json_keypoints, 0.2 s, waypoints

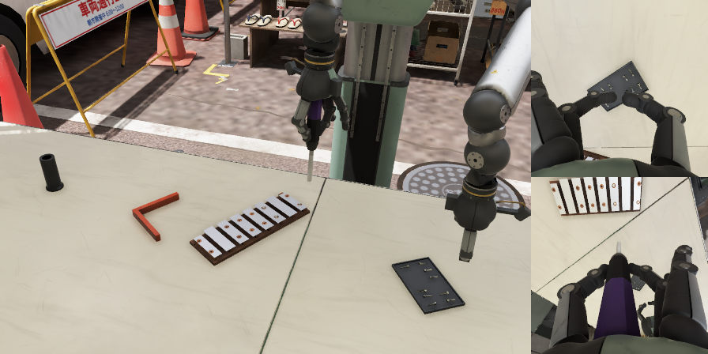R 575 -74 302, 1 -1 -100, -85 53 -1, 22, tips 0 -22 144, 23 85 143, 0 18 145, -23 78 145. L 658 269 118, 0 6 -100, 99 -12 0, 6, tips 0 12 129, 23 -102 129, 0 -11 131, -23 -101 131. Base. Camera 1503 81 808, -80 -23 -56, -28 96 1
{"right": {"points": [574.0, -73.3, 421.7, 592.8, -85.0, 301.9, 557.4, -62.8, 301.5], "thumb": [0.0, -21.7, 144.1], "index": [23.0, 84.6, 142.8], "middle": [0.0, 17.8, 144.8], "ring": [-23.0, 77.7, 145.2]}, "left": {"points": [657.9, 261.9, 237.6, 671.1, 267.2, 117.7, 645.4, 270.3, 117.8], "thumb": [0.0, 12.4, 128.7], "index": [23.0, -102.4, 129.3], "middle": [0.0, -11.2, 130.6], "ring": [-23.0, -100.9, 130.8]}, "base": [0.0, 0.0, 0.000]}

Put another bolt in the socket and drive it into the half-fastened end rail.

{"right": {"points": [573.5, -74.3, 392.8, 586.5, -82.1, 273.0, 563.3, -67.6, 272.7], "thumb": [0.0, 1.4, 134.8], "index": [23.0, 88.7, 139.9], "middle": [0.0, -17.1, 125.8], "ring": [-23.0, 77.6, 145.3]}, "left": {"points": [658.3, 262.8, 208.3, 671.9, 268.3, 88.5, 645.9, 271.3, 88.5], "thumb": [0.0, 12.7, 128.8], "ring": [-23.0, -103.3, 128.4]}, "base": [0.1, 0.2, 0.001]}
